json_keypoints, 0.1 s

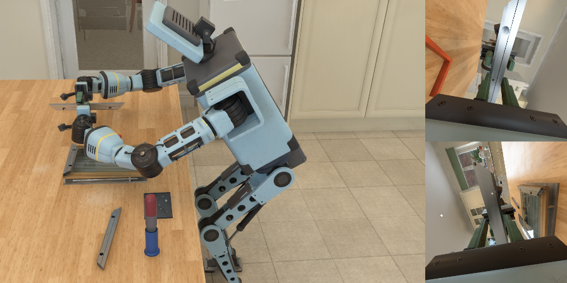R 644 -101 178, 0 100 0, 0 0 -100, 38. L 610 -73 178, 0 -100 1, 0 1 100, 23. Base. Camera 345 1801 1043, -12 -87 -48, -99 12 4
{"right": {"points": [644.2, -220.8, 177.6, 644.2, -100.9, 206.9, 644.1, -100.7, 148.8]}, "left": {"points": [609.7, 46.9, 177.1, 610.1, -73.0, 199.3, 609.9, -73.3, 156.5]}, "base": [0.0, 0.0, 0.000]}

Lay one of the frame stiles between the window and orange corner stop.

{"right": {"points": [644.4, -221.5, 177.4, 644.1, -101.6, 207.4, 643.9, -101.4, 148.3]}, "left": {"points": [609.7, 47.0, 177.3, 610.0, -72.9, 188.2, 609.9, -73.1, 168.2]}, "base": [-0.1, 0.1, 0.000]}
